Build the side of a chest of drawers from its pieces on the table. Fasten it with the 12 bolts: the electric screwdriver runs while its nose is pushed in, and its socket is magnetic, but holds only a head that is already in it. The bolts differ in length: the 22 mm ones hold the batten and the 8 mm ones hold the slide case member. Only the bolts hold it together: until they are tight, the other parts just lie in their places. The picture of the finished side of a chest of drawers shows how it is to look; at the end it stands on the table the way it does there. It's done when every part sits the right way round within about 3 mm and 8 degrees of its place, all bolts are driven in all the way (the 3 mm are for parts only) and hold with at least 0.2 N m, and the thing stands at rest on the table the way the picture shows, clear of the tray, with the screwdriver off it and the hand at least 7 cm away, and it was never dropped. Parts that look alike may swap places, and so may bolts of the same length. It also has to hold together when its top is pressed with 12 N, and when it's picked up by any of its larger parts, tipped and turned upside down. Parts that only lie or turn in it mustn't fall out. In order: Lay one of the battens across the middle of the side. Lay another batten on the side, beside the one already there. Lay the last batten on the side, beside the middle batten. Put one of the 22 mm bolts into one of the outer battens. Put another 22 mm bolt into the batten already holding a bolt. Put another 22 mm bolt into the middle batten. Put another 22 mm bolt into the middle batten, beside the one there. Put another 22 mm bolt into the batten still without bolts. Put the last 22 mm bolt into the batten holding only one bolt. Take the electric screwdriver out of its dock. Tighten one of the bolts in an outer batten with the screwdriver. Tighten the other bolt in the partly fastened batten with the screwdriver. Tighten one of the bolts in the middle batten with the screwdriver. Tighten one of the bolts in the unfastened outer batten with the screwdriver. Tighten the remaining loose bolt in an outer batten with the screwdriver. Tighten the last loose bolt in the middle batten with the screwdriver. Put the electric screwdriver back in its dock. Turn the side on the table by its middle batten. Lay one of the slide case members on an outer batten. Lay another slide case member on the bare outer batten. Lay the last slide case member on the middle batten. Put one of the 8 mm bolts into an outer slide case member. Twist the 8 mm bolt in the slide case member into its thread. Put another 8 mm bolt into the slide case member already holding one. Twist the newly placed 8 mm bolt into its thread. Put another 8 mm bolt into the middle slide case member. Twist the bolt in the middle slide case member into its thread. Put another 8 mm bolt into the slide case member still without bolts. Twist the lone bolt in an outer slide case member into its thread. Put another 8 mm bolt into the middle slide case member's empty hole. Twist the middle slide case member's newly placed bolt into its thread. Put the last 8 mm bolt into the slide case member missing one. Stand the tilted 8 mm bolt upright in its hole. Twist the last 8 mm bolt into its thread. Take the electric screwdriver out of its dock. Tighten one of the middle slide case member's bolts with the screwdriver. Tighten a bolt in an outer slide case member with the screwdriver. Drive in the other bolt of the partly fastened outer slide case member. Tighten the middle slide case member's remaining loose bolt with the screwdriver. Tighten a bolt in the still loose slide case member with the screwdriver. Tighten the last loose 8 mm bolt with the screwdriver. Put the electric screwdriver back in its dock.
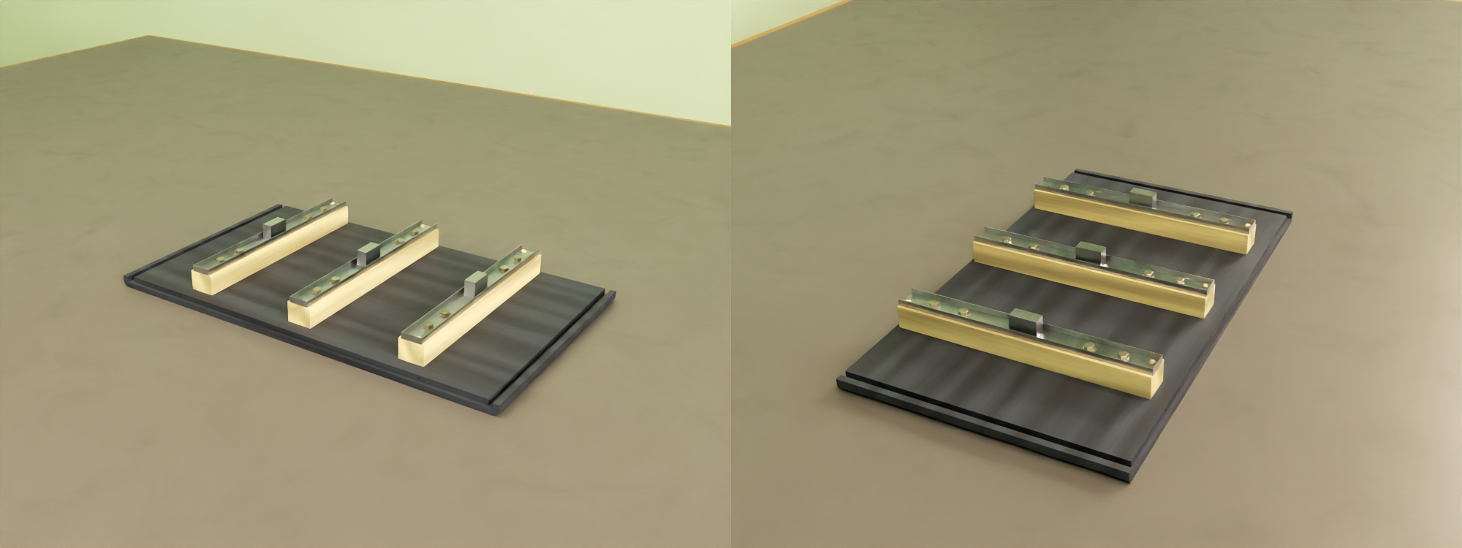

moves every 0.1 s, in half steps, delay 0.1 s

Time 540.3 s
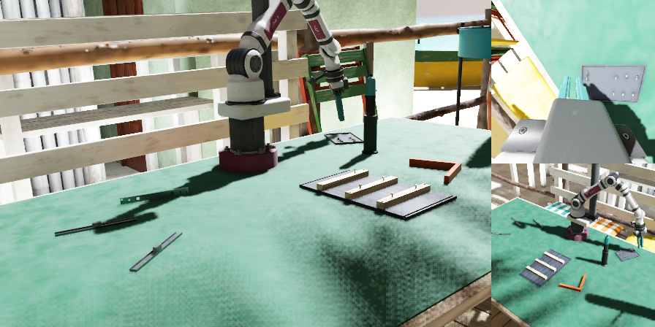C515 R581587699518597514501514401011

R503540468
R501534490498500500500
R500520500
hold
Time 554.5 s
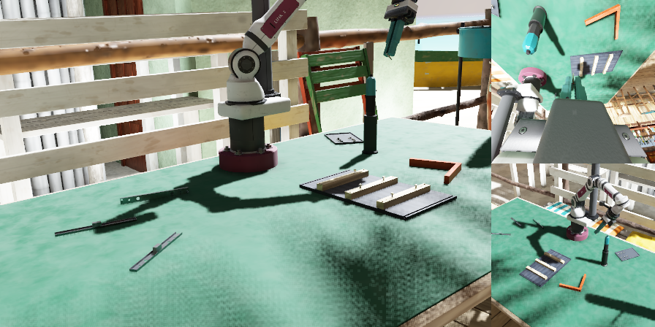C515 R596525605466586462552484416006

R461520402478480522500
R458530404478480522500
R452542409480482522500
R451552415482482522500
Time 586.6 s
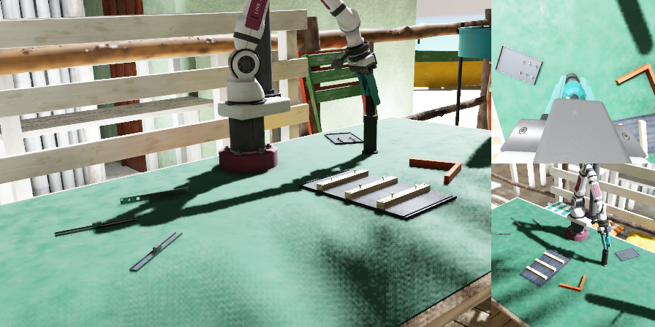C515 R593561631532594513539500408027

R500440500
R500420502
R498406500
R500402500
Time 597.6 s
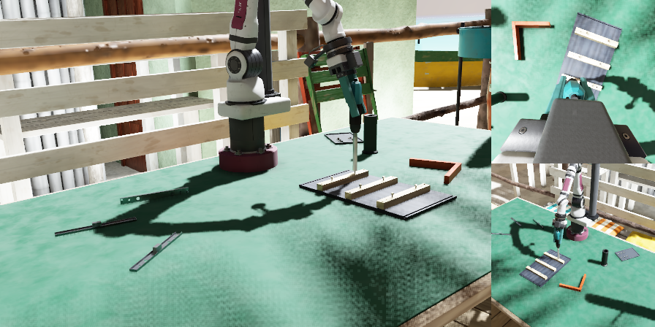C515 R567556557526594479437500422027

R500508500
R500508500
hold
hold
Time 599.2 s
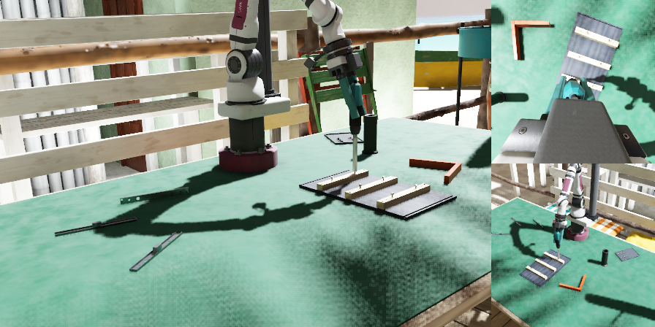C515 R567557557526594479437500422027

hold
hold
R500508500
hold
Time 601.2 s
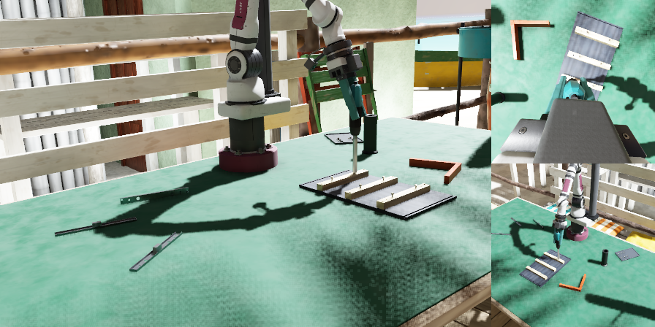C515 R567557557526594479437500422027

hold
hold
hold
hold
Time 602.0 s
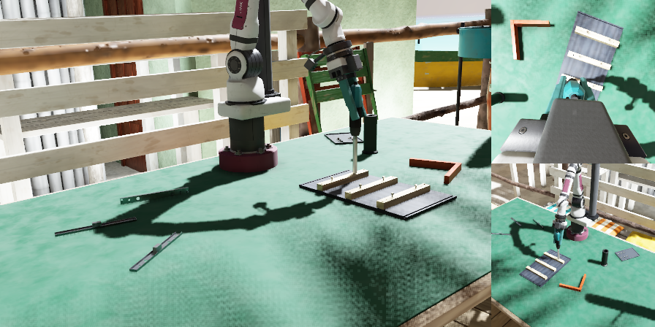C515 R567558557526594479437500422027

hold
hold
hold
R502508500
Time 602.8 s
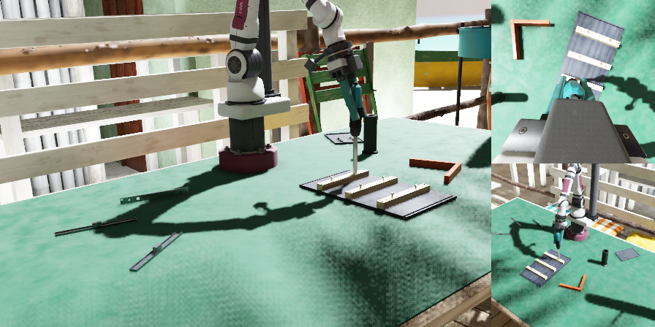C515 R567558557526594479437500422027

hold
hold
hold
hold
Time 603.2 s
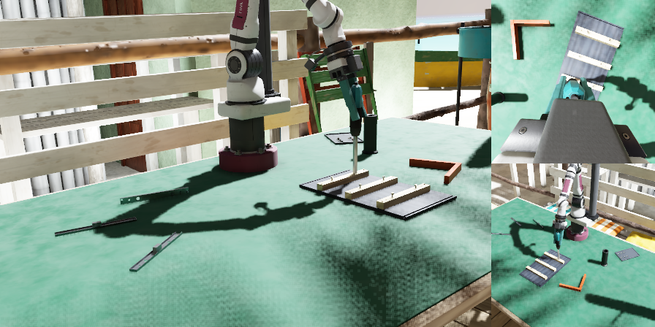C515 R567558557526594479437500422027

hold
hold
hold
hold
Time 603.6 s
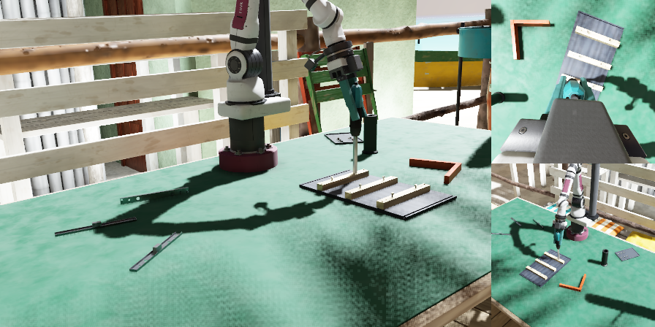C515 R567558557526594479437500422027

hold
hold
hold
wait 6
R502502496502500502500
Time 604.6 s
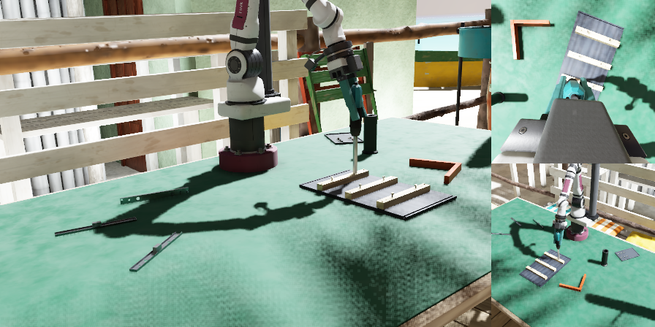C515 R567558557526594479437500422027

R503498492504500504500
R505500487506500503500
R508502483511500505500
R514506476515500508500
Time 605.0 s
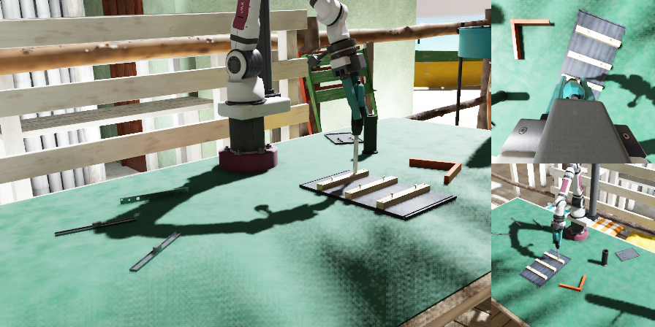C515 R568557555524596484437502422027

R517506472517500508500
R517508470517500508500
R519508468517502506500
R517510468517502506500
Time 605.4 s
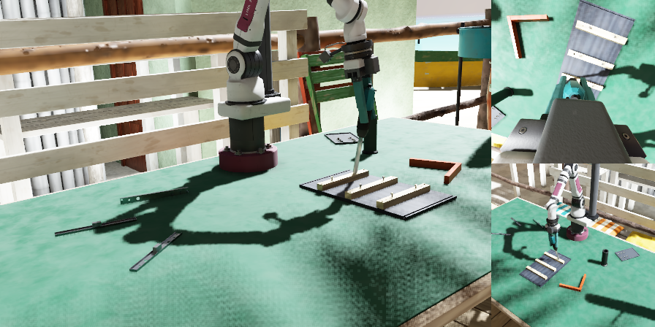C515 R571558551516599498437508423027

R517512470515500506500
R513512474513500507500
R512510477511500505500
R510508483506500501500
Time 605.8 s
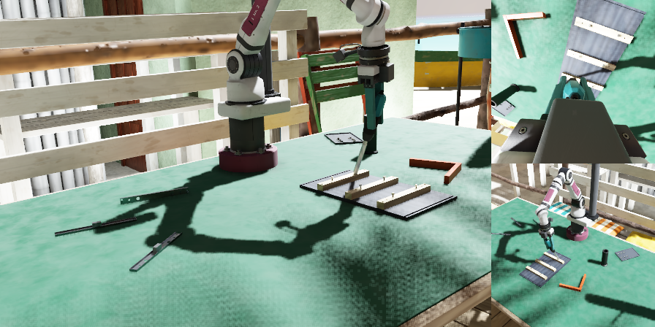C515 R574560544507599515436515425027

R507508489504500502500
R504506496
hold
R502502498
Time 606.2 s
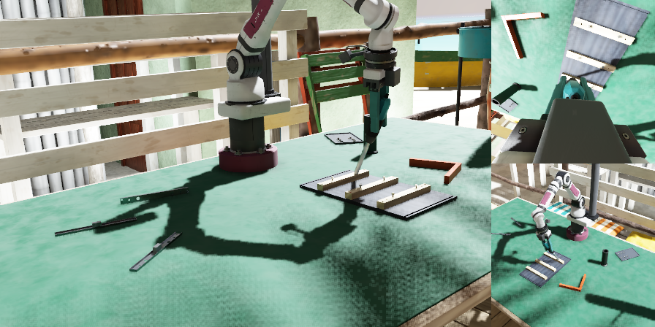C515 R575561542504598519435517426027

hold
hold
hold
hold
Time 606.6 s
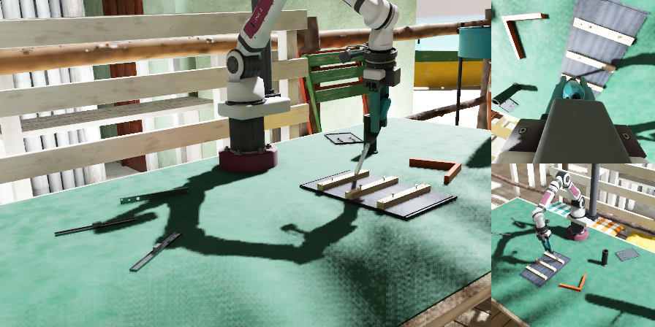C515 R575561542505598519435517426027

hold
hold
hold
hold
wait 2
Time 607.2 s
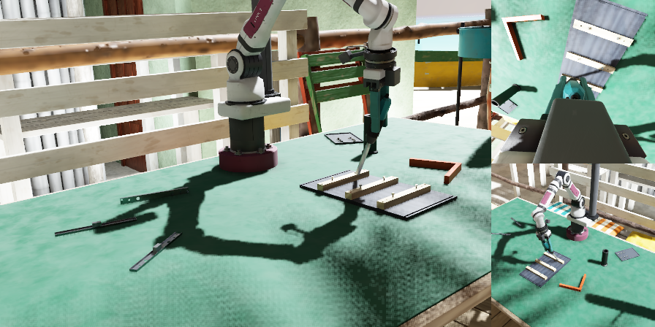C515 R575561542506598518435517426027

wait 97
R498492500
R494480499496502498500
R478468498487508495500
R456462499477514492500
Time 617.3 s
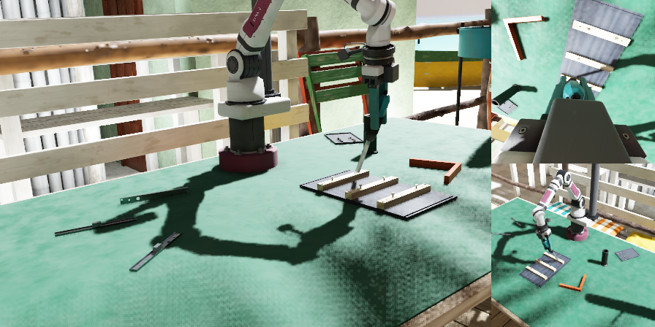C515 R574559542507599515435516426027

R434462499469520489500
R420466503462522488500
R422474506464522488500
R430484507469520489500
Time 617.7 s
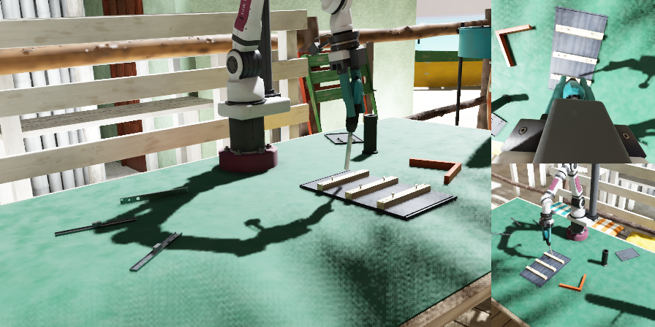C515 R562553542516598492427507432027

R452498505479514494500
R472510503488508497500
R488508501
hold
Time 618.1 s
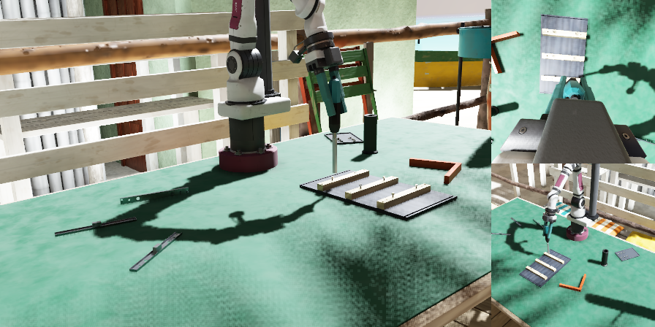C515 R551552543520594473420500440027

hold
R500500500
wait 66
R498500502
R494504505
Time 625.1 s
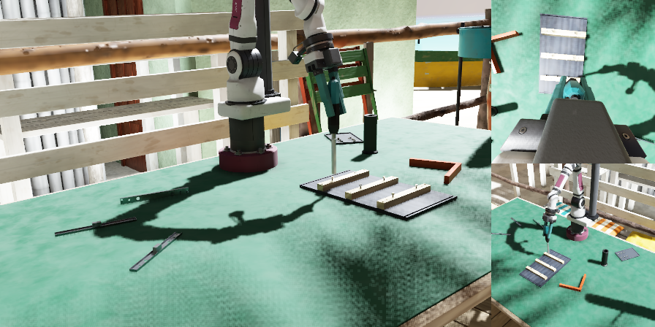C515 R551552543520594473420500440027

R494508505
R496510502
R498508502
R498508502
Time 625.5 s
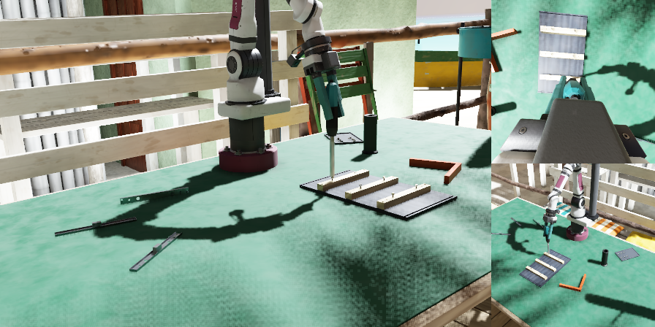C515 R550554543520594473420500440027

R500508502
hold
R500504500
hold
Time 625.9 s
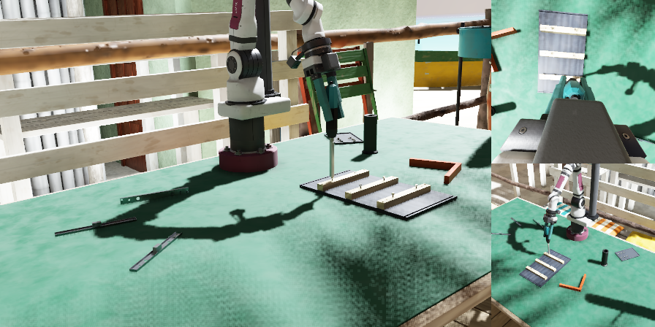C515 R550555543520594473420500440026

hold
hold
hold
hold
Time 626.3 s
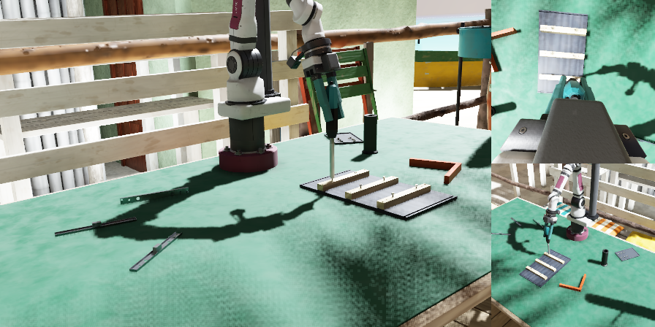C515 R550555543520594473420500440027

hold
hold
hold
hold
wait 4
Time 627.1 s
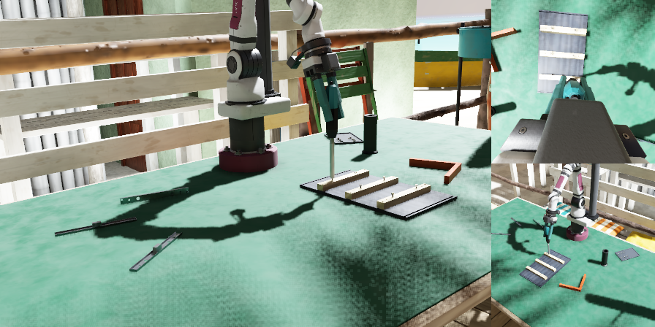C515 R550555543520594473420500440027

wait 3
R500504500
R500506500
R498508500
R498508500
R500508500
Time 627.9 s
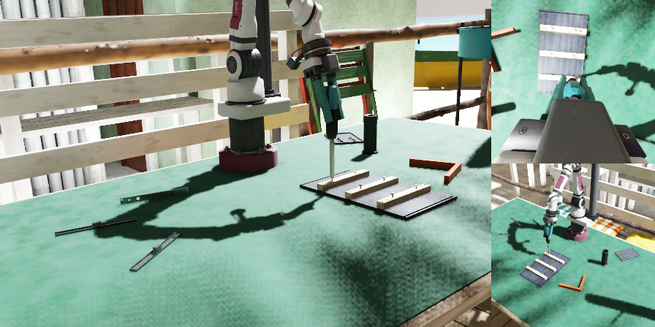C515 R550556543521594473420500440027

R500508500
R500508500
hold
R500508500
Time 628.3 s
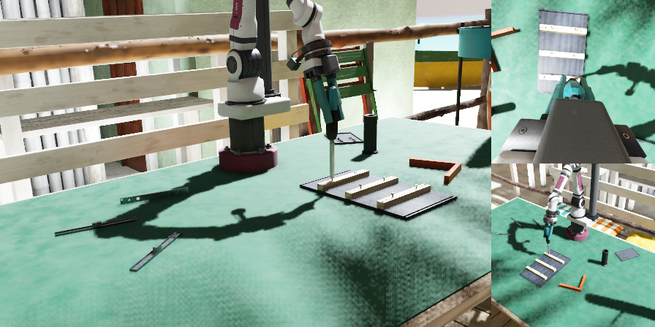C515 R550556543520594473420500440027

hold
hold
hold
hold
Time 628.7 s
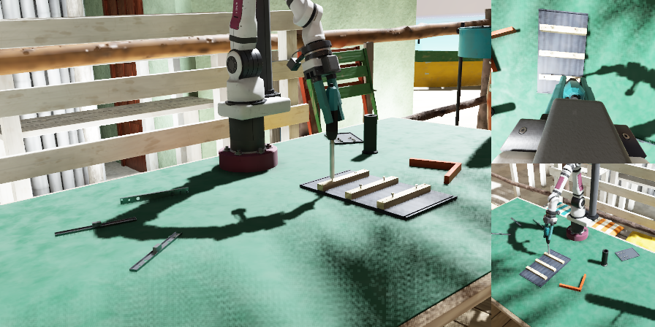C515 R550556543520594473420500440027

hold
hold
hold
hold
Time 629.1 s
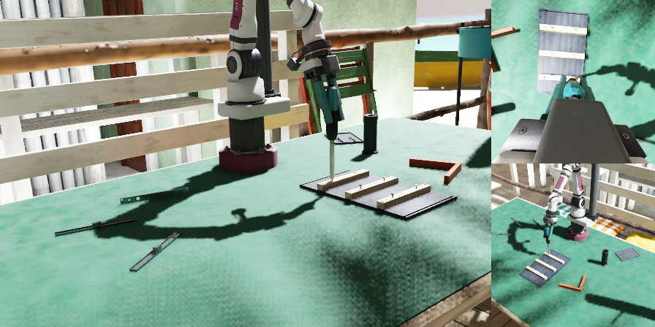C515 R550556543520594473420500440027

hold
R498508500
hold
hold
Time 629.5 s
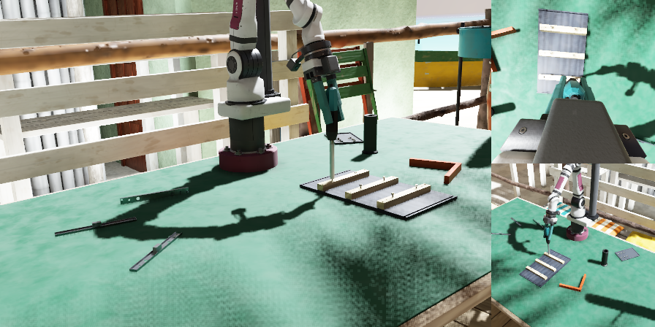C515 R550557543521594473420500440027

hold
hold
hold
hold
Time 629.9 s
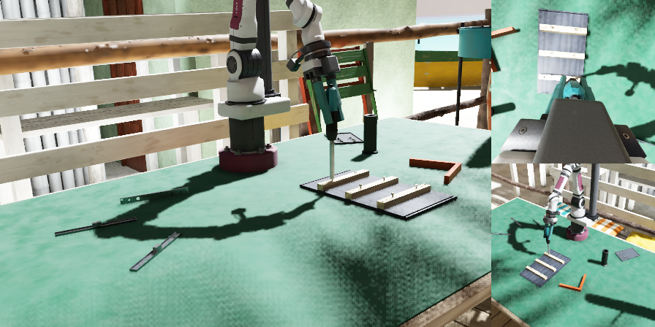C515 R550557543521594473420500440027

R500508500
hold
hold
R498506500
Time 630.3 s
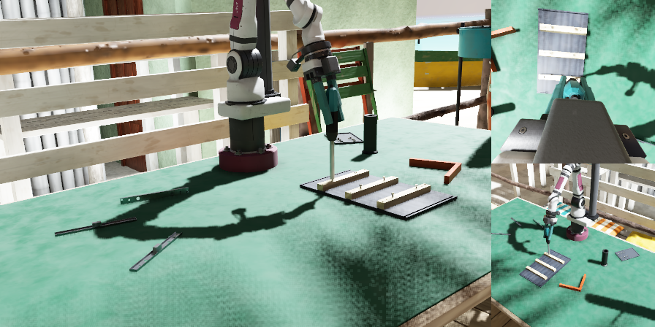C515 R550557543520594473420500440027

hold
hold
R500508500
hold
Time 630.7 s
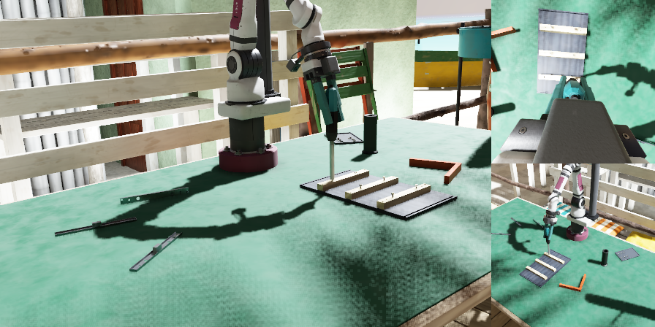C515 R550557543521594473420501440027

hold
hold
hold
hold
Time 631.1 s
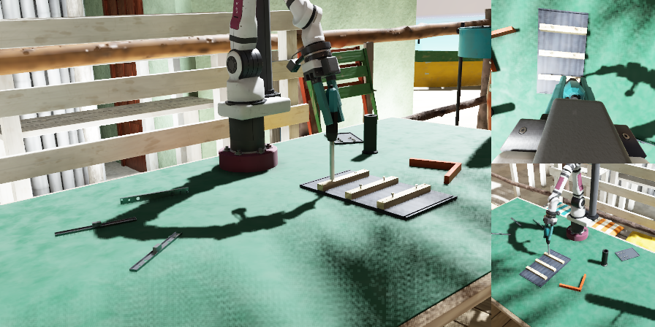C515 R550557543520594473420500440027

R498508500
hold
hold
hold
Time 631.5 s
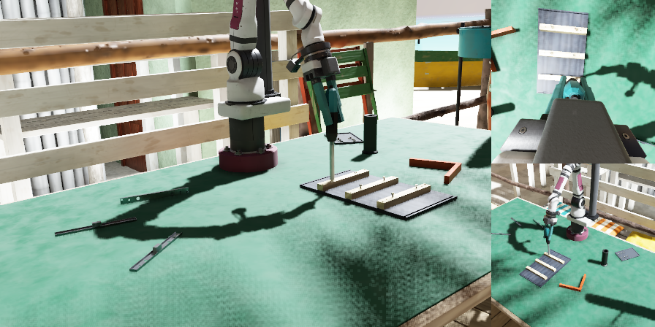C515 R550557544521594473420501440027

hold
hold
hold
R500508498
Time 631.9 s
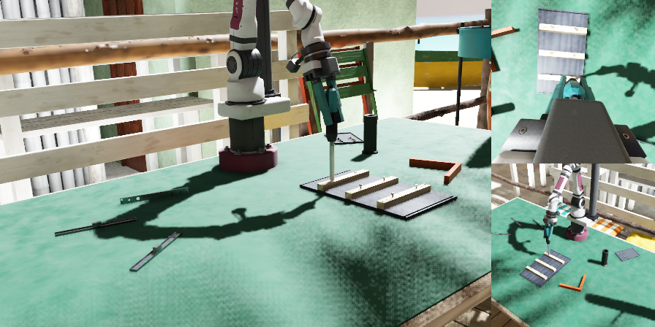C515 R550557544521594473420501440027

hold
R498506500
hold
R500506500
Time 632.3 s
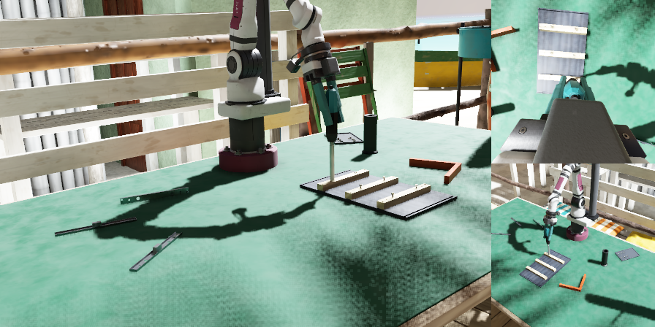C515 R550558543521594473420501440027

hold
hold
hold
hold
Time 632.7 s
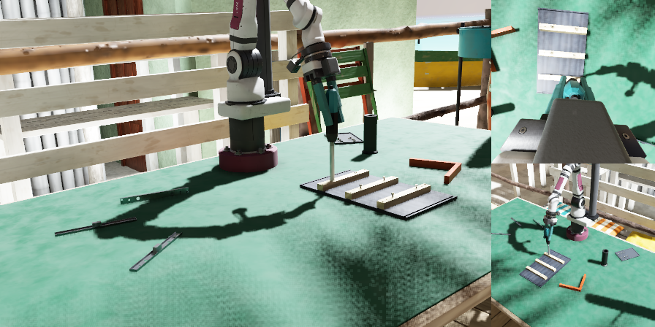C515 R550558543520594474420500440027

hold
hold
hold
hold
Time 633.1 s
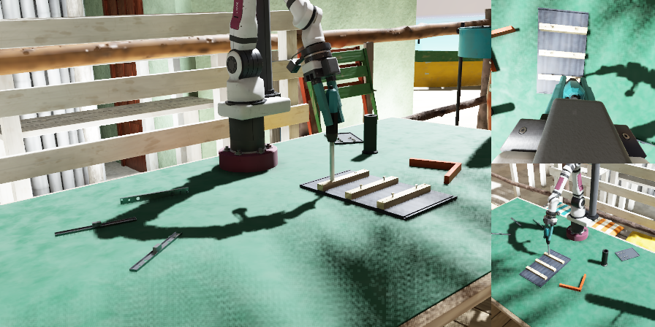C515 R550558544520594474420500440027

hold
hold
hold
hold
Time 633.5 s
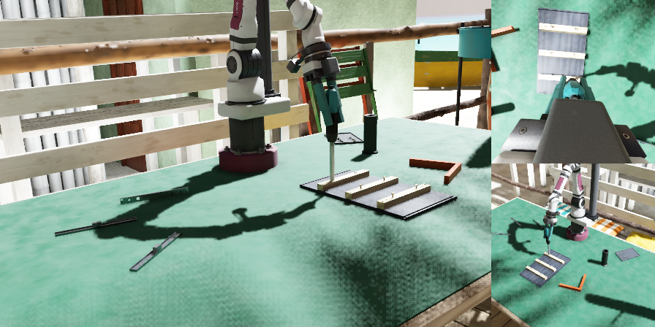C515 R550558544520594474420500440027

hold
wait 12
R502504498500500502500
R506498497501500506500
R510498497503500508500
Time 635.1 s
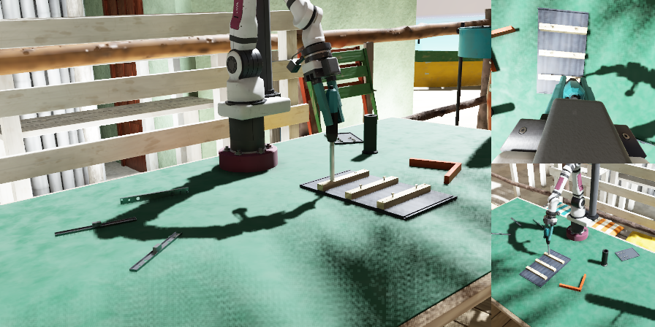C515 R550558543520594474420500440027

R513502495503500510500
R521506492506500515500
R529506487506500519500
R531506487506500519500
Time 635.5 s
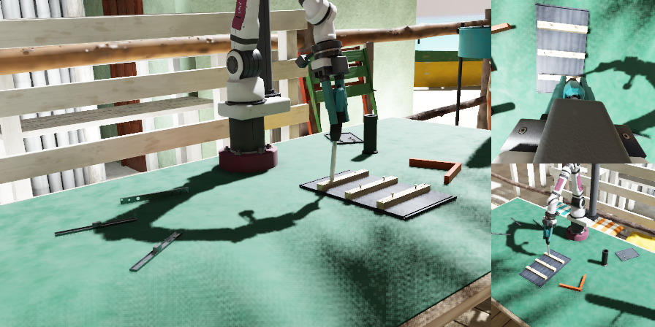C515 R553557542510597477420495440027

R533508486506500517500
R533508486508498517500
R533510486508498517500
R529510487506500515500
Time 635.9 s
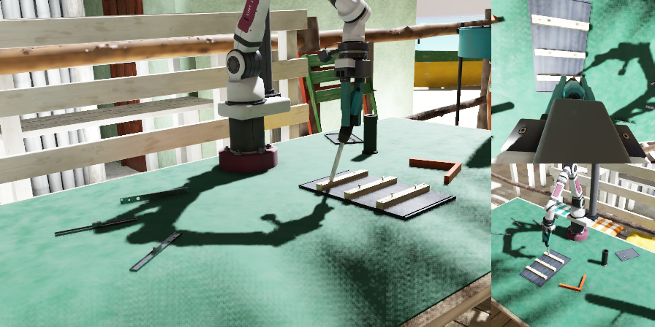C515 R559559540495598483422486440027

R523510489503500512500
R517508492503500508500
R513506493503498506500
R508506495
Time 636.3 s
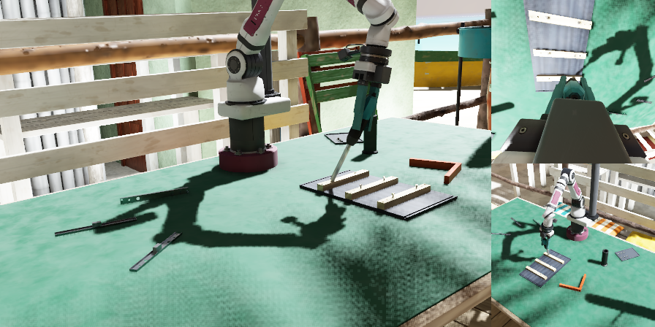C515 R564561538481598489424478439027

hold
R500502500498500498500
hold
hold
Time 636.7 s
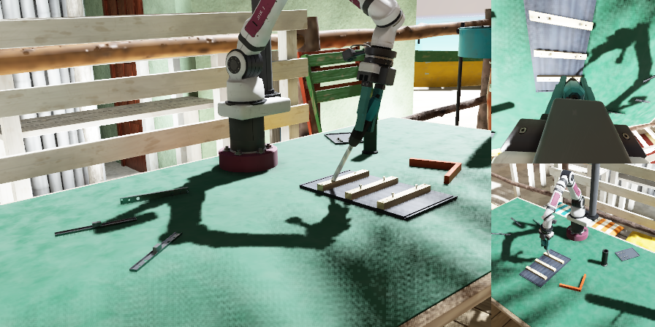C515 R565561537478597491425477438027

hold
hold
hold
hold
